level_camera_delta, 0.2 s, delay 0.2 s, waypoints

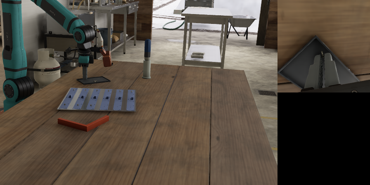R -260 481 1869, -1 99 15, -3 -15 99, 6. Base. Camera 502, 1 29 96, 100 -3 0

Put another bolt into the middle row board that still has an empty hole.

R507458483500501500494 B500500500
